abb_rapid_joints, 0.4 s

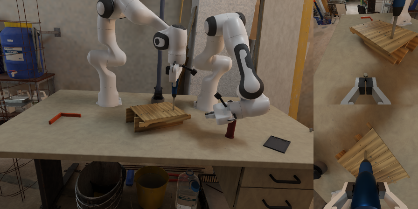R joints 13 9 38 118 1 57 -25, 405 79 267, -12 3 -99, 96 -25 -13, 36. L joints 15 29 -24 127 73 90 22, 521 245 130, -17 -94 -31, -98 18 0, 2. Camera 1473 -35 515, -94 2 -33, 0 100 5
T_ROB_R: MoveAbsJ [13.3,9.4,37.9,118.5,0.9,57.2,-24.7], vmax, fine, tool0;
T_ROB_R: g_MoveTo 36.2;
T_ROB_L: MoveAbsJ [15.0,29.2,-23.7,126.6,73.1,90.2,22.2], vmax, fine, tool0;
T_ROB_L: g_MoveTo 1.7;

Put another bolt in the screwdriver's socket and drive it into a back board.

T_ROB_R: MoveAbsJ [6.2,19.8,39.6,108.6,7.2,67.0,-33.1], vmax, fine, tool0;
T_ROB_R: g_MoveTo 26.9;
T_ROB_L: g_MoveTo 0.0;
